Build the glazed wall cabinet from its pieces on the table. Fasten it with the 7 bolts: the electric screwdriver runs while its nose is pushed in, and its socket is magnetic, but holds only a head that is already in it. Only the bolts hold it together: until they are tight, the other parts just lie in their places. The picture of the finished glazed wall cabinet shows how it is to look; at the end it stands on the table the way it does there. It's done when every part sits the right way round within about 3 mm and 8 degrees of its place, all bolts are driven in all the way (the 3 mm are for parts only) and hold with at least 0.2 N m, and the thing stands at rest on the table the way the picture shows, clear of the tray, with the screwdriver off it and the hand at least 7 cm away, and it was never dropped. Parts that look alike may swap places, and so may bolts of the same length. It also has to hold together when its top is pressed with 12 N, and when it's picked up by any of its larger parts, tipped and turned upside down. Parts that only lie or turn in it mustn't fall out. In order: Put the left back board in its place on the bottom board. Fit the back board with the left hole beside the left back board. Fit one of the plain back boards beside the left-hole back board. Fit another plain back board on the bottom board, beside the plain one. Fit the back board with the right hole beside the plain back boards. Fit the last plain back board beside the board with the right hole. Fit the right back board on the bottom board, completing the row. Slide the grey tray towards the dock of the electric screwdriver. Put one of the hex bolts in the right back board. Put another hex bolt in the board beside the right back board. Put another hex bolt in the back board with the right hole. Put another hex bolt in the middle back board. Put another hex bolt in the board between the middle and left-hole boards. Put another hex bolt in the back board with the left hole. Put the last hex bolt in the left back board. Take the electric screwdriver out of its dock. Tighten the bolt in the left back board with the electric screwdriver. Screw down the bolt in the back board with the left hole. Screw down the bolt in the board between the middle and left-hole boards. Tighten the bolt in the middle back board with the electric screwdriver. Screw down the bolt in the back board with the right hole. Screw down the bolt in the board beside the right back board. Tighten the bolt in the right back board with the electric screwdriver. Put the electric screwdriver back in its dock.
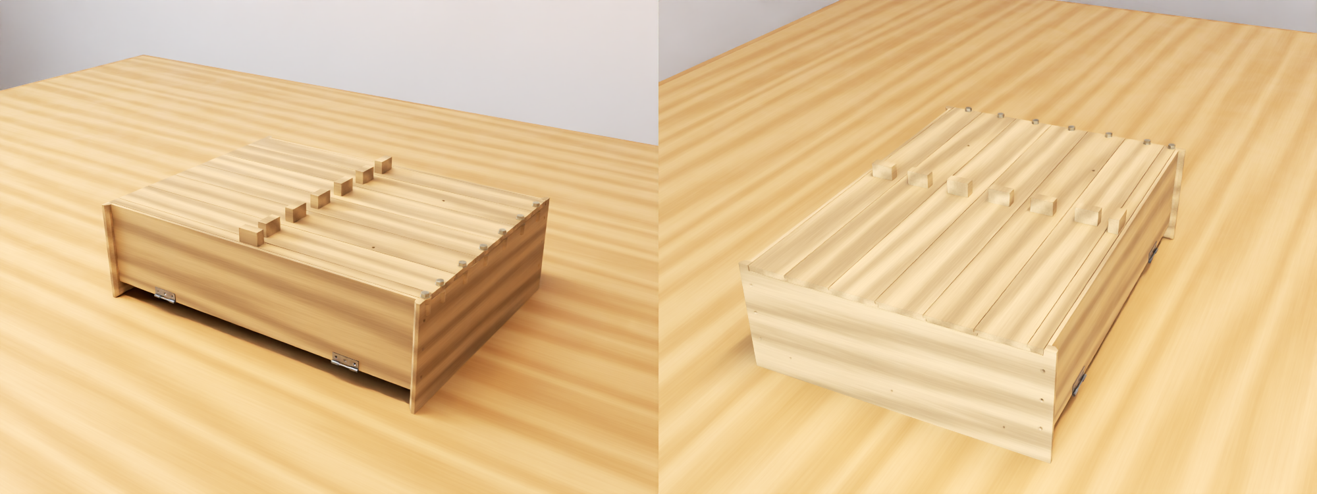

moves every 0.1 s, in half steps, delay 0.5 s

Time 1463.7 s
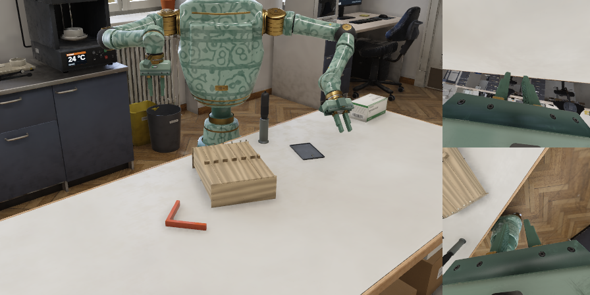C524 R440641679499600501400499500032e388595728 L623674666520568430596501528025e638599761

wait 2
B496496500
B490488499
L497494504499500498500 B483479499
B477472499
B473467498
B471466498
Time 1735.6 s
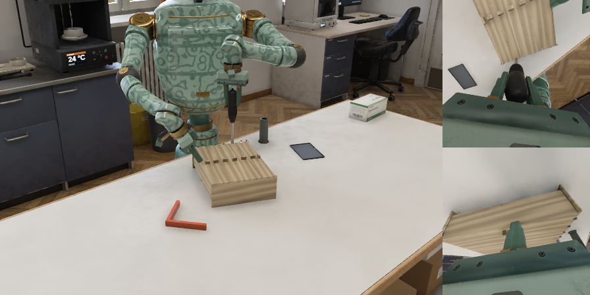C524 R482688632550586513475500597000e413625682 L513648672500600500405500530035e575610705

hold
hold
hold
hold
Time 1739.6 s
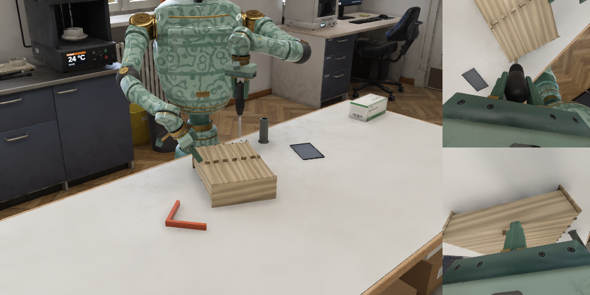C524 R482688632550586513475500597000e413625682 L520641672500600500410500544035e580606707

hold
hold
hold
hold
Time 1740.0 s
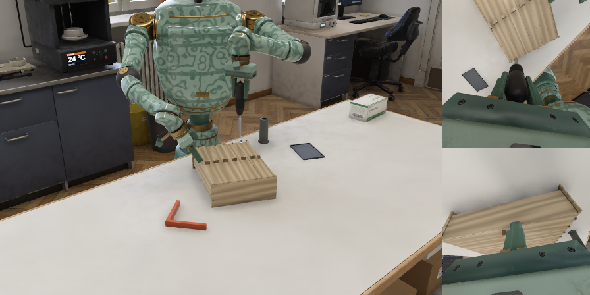C524 R483688632550586513475500597000e413625682 L520641672500600500410500544035e580606707

hold
hold
hold
hold
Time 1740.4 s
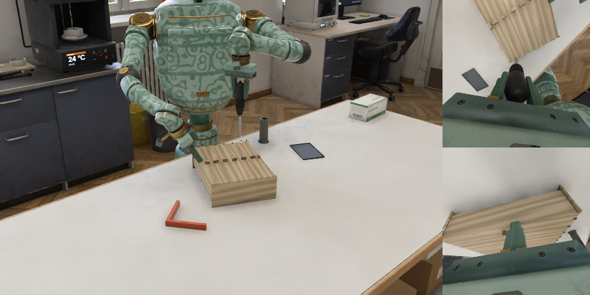C524 R483688632550586513475500597000e413625682 L520641672500600500410500544035e580606707

hold
hold
hold
hold
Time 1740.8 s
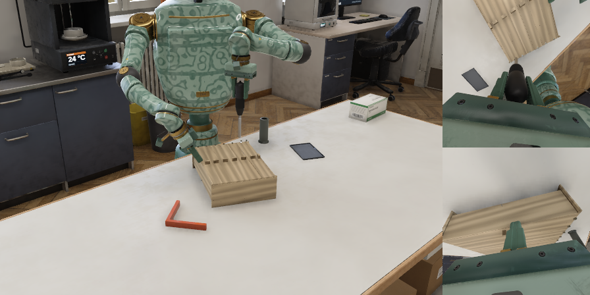C524 R483688632550586513475500597000e413625682 L520641672500600500410500544035e580606707

hold
hold
hold
hold
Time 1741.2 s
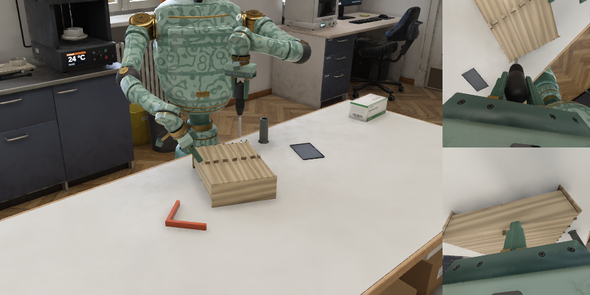C524 R483688632550586513475500597000e413625682 L520641672500600500410500544035e580606707

hold
hold
hold
hold
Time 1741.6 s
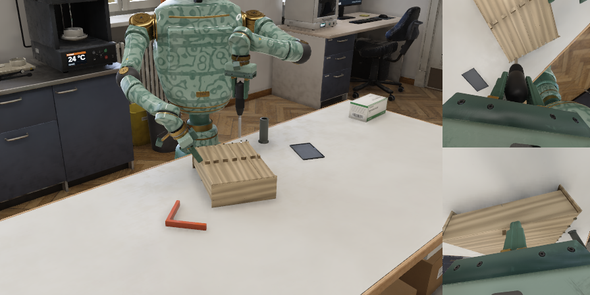C524 R483688632550586513475500597000e413625682 L520641672500600500410500544035e580606707

hold
hold
hold
hold
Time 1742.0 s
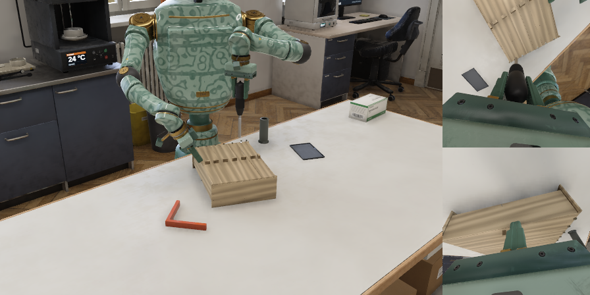C524 R483688632550586513475500597000e413625682 L520641672500600500410500544035e580606707

hold
hold
hold
hold
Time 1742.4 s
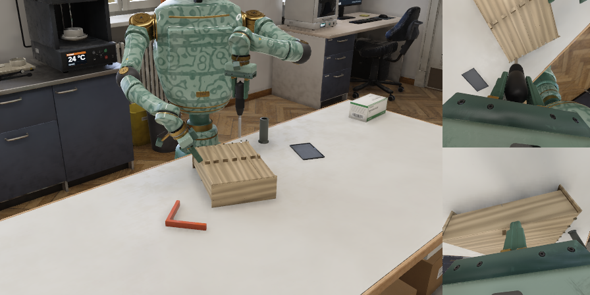C524 R483688632550586513475500597000e413625682 L520641672500600500410500544035e580606707

hold
hold
hold
hold
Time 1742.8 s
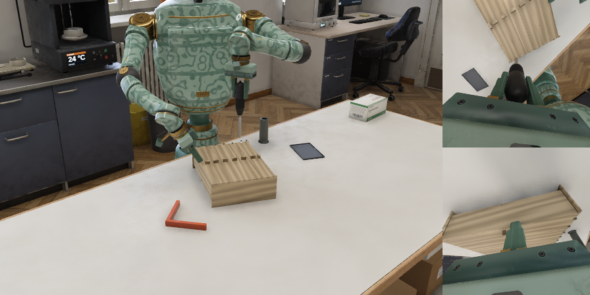C524 R483688632550586513475500597000e413625682 L520641672500600500410500544035e580606707

hold
hold
hold
hold
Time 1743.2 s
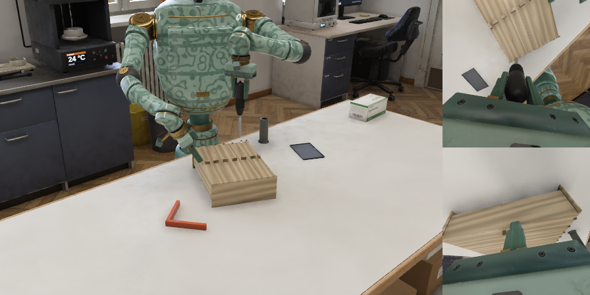C524 R483688632550586513475500597000e413625682 L520641672500600500410500544035e580606707

hold
hold
hold
hold
